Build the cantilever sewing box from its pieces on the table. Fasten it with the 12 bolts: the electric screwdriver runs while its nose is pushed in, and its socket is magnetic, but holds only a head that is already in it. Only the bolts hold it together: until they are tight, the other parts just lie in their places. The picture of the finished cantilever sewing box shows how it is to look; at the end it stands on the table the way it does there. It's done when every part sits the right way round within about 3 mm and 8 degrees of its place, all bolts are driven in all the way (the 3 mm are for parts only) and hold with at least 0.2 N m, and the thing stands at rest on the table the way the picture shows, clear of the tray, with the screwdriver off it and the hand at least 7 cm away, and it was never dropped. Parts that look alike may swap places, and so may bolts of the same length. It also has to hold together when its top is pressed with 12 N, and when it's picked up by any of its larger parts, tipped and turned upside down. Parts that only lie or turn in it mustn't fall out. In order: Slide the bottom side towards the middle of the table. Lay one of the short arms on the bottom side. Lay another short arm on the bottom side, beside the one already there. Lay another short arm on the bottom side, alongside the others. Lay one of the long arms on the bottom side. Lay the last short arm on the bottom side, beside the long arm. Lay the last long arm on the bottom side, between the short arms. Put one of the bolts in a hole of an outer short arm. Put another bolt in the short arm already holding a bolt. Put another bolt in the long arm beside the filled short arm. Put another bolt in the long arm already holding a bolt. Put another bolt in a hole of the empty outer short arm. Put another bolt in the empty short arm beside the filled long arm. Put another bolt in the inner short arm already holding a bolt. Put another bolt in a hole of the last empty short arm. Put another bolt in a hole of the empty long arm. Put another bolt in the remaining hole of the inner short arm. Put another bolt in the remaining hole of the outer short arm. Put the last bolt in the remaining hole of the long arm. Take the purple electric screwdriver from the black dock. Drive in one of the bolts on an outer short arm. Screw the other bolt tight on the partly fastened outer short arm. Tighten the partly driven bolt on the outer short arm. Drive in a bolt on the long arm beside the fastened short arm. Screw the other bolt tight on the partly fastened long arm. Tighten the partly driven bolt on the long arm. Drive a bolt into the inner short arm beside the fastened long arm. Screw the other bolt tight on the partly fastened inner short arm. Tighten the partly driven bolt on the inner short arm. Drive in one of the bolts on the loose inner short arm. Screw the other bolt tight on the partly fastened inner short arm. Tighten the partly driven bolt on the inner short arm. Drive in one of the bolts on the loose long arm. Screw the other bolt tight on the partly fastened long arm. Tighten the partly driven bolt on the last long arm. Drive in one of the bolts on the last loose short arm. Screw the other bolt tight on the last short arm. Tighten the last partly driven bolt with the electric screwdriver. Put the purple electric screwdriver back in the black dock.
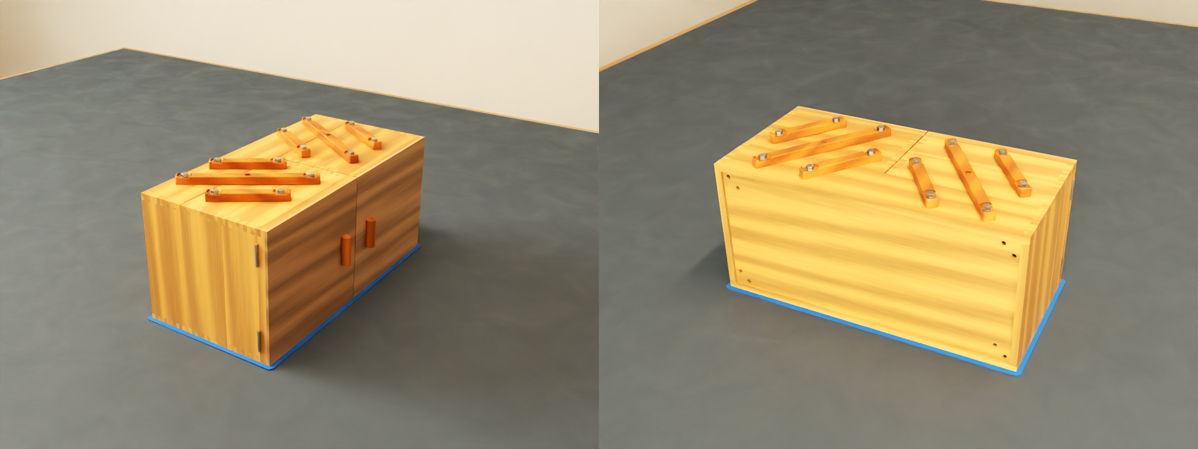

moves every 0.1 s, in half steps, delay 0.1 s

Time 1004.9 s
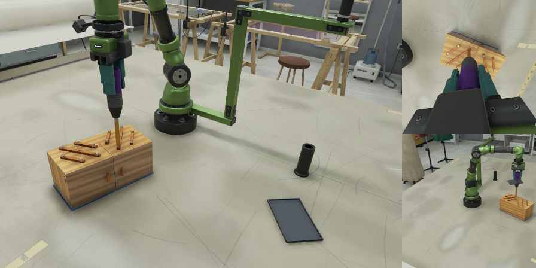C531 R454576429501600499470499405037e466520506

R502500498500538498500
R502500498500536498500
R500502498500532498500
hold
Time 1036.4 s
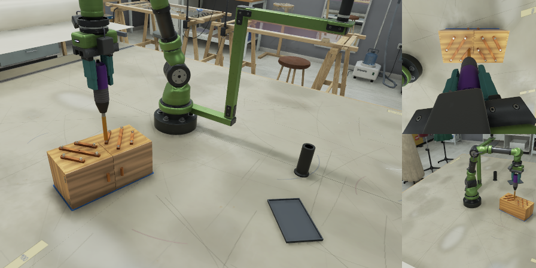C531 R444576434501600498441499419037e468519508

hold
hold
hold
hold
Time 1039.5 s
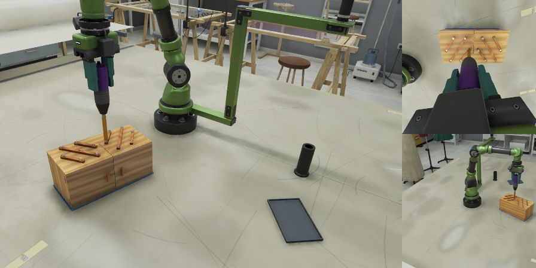C531 R445577434501600498441499419037e468519509

hold
R500506500
R500502502
R500500502
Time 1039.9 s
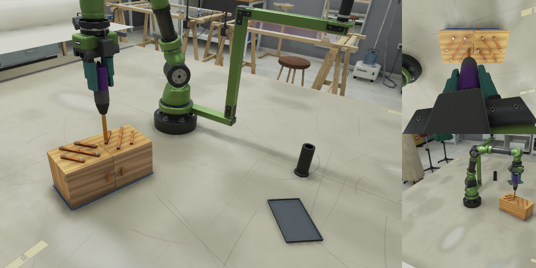C531 R444577434501600498441499419037e468519508

R500500500
R500500500
hold
hold
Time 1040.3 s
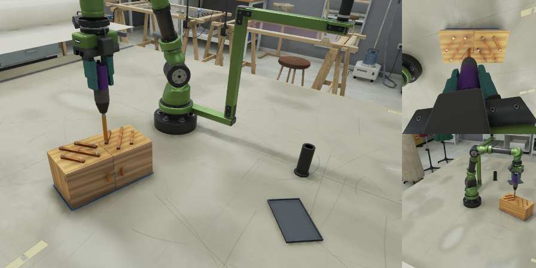C531 R445576434501600498441499419037e468519508

hold
hold
hold
hold
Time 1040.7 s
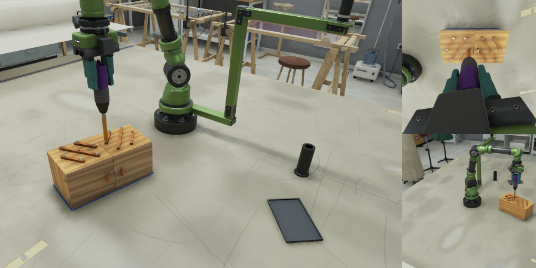C531 R445576434501600498441499419037e468519509

hold
R500502500
R500500500
R500498500
R500498502
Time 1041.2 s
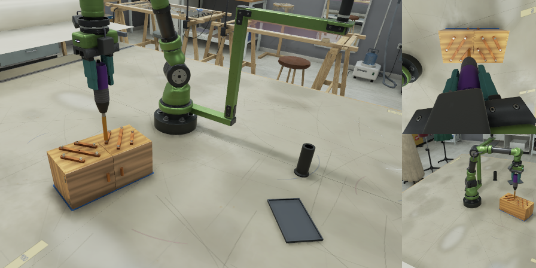C531 R445576434501600498441499419037e468519508

hold
hold
R500500500
hold
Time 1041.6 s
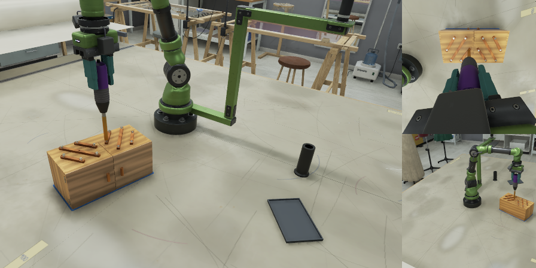C531 R445576434501600498441499419037e469519509

R502502500
hold
hold
hold
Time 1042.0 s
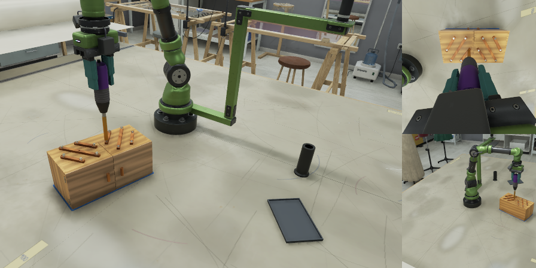C531 R445576434501600498441499419037e469519509

hold
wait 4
R500504500
R498506500
R500506500
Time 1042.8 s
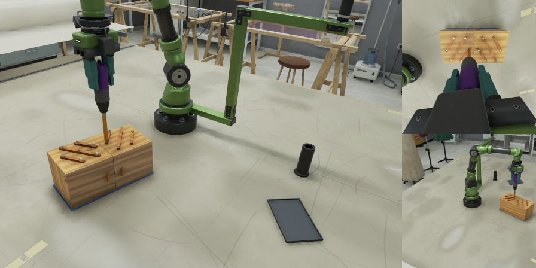C531 R445576434501600498441499419037e469518509

R500508500
R500508500
R500508500
R500508500
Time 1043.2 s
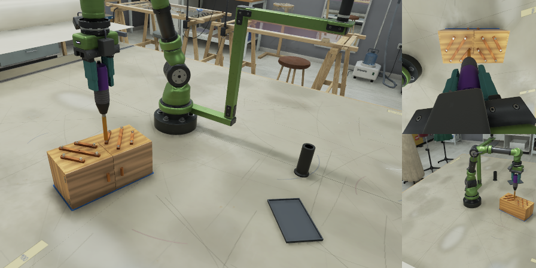C531 R445577434501600498441499419037e469519509

hold
R500508500
hold
hold
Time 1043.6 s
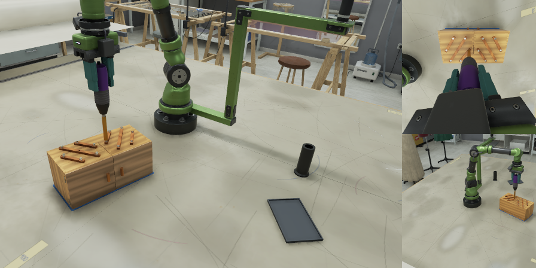C531 R445577434501600498441499419037e468519508

hold
R500504500
R500502500
R500500500
